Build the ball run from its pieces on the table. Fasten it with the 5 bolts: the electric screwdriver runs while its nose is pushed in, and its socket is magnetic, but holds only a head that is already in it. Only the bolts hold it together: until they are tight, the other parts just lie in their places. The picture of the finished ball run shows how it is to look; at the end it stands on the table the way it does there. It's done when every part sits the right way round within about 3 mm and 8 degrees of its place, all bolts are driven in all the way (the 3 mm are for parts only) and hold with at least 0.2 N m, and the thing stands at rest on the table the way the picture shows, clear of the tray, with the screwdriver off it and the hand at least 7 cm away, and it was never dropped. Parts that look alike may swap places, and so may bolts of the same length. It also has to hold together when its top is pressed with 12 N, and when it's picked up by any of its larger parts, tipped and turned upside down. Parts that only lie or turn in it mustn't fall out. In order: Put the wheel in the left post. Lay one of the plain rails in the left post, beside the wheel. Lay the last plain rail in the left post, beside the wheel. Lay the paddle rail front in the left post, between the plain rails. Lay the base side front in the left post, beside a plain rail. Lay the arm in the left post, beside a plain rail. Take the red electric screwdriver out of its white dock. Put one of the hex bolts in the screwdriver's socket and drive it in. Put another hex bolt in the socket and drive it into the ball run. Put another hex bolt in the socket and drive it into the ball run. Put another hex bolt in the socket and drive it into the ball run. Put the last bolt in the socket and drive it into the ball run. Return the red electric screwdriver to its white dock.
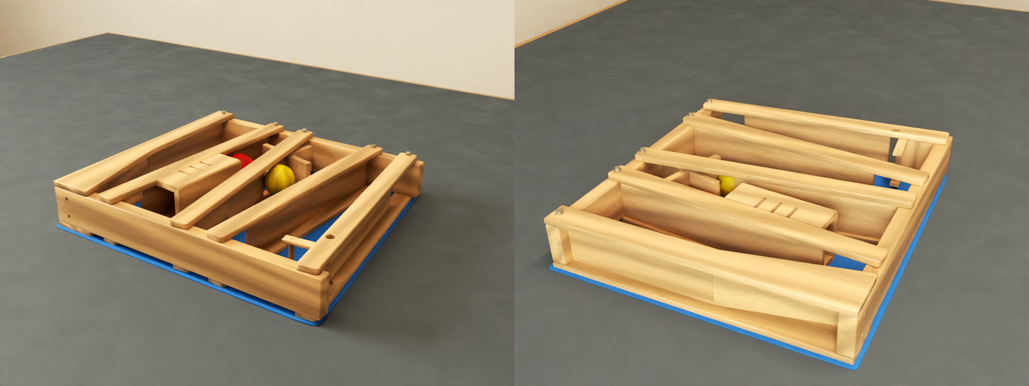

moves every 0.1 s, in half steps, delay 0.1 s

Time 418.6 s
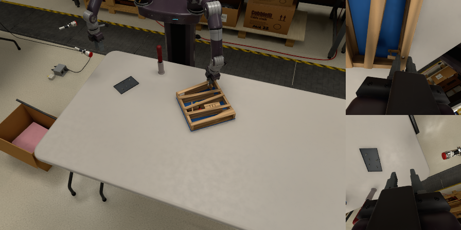C552 R367788620500600500424500565038e402687661 L544827577490596525459473587019e543712598

L497506509489500495500
L497506509484500494500
L498506508483500492500
L499506506484500491500
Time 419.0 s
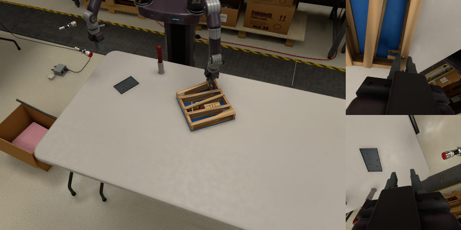C552 R368788620500600500424500565038e402687661 L544829577495599514458485590019e541708599

L499504506489502495500
L501502504496504498500
L502500503499504498500
L502500503499504498500
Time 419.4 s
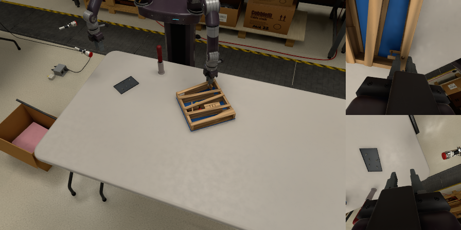C552 R368788620500600500424500565038e402687661 L544830578498600506459493591019e541707599

L502500503496504498500
L499500503493502497500
L499500503493500497500
L501500502493500497500
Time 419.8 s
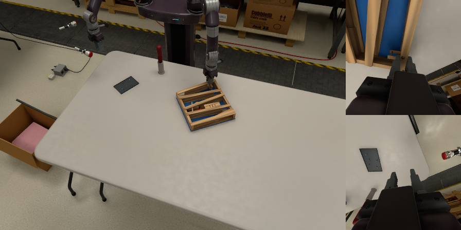C552 R367788620500600500424500565038e402687661 L544830578500600502460498592019e540707600

L501500502
hold
hold
hold
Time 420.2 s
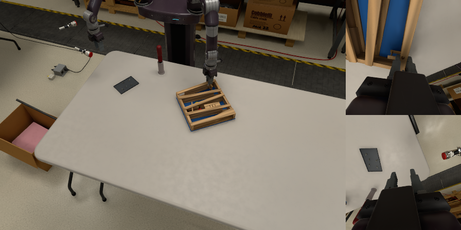C552 R367788620500600500424500565038e402687661 L544830578501600500460500592019e540707600

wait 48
L501498502500500500515
L501498502500500500511
hold
hold
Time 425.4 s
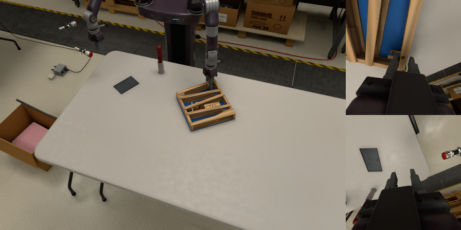C552 R368788620500600500424500565038e402687661 L544830578501600500460500592030e540707600

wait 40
L499496503
L499492503
L500482500
L500466500
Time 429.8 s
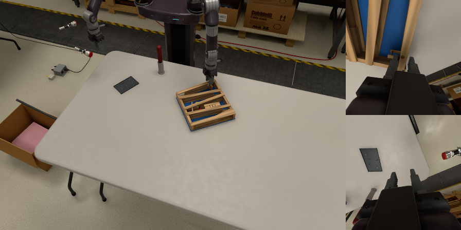C552 R368788620500600500424500565038e402687661 L544828578501600500460500592030e540705600

L493450504500498500500
L485436510500496500500
L474426515500494500500
L461422524500492500500
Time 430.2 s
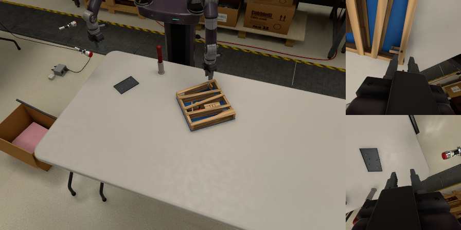C552 R368788620500600500424500565038e402687661 L541815579501600500458501591030e537693605

L448420530500490500506
L438424534500490500500
L433430537501490502507
L427434539501490502500
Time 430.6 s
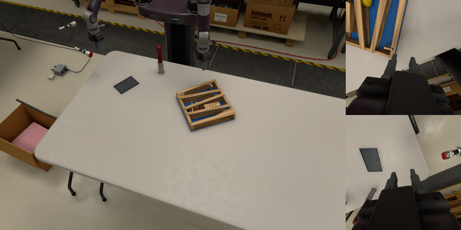C552 R367788620500600500424500565038e402687661 L528799586501600499451502587042e528678615

L423438539503490501507
L420444542503490501500
L418450543501492502508
L416452544501492502500
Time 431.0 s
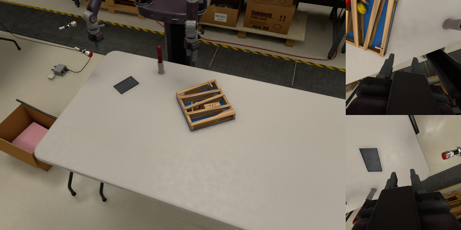C552 R367788620500600500424500565038e402687661 L511787594502600499445502583057e517667627

L416456544502492503500
L416460544502494503500
L415466545501494502500
L413472546501494502500
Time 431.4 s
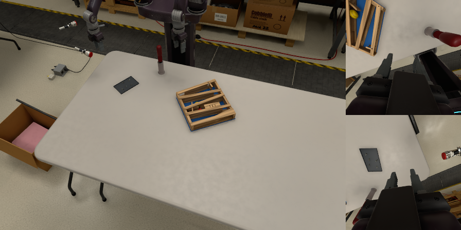C552 R367788620500600500424500565038e402687661 L495779602502600499441502581057e511663635

L411480547502494503505
L410490548502494503500
L415498545502494503497
L427504539502494503500
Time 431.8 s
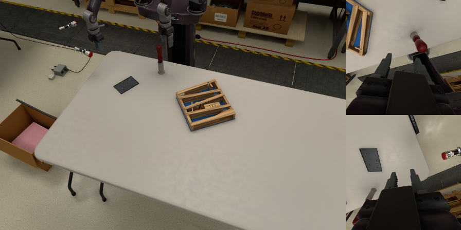C552 R367788620500600500424500565038e402687661 L474776613502600499437502577060e501662644

L443508531502494503500
L464508522
L482506512499498503500
L493504507
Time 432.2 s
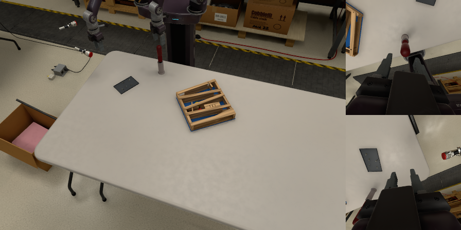C552 R367788620500600500424500565038e402687661 L465777618501600499434501575059e495663645

L498500504
hold
hold
hold
hold
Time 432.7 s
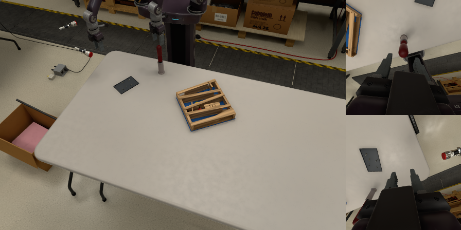C552 R367788620500600500424500565038e402687661 L464777618500600499434501575059e495664645

hold
hold
hold
L501500502
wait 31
L503504501
L503512501
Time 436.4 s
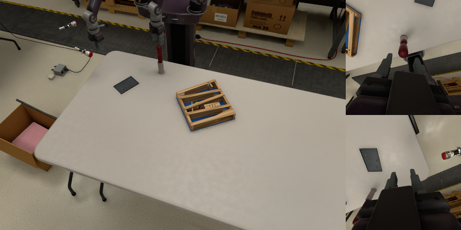C552 R367788620500600500424500565038e402687661 L464778618500600499434501575059e495664645

L501524502
L501536502
L503550501
L503560501
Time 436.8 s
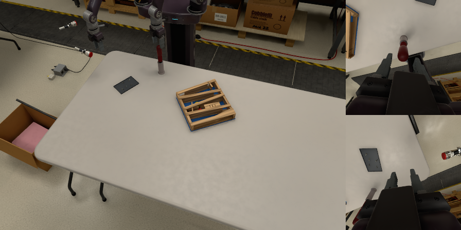C552 R367788620500600500424500565038e402687661 L464786618500600500434501575059e490669641

L503562501
L503556501
L504546502
L503534501498500501486
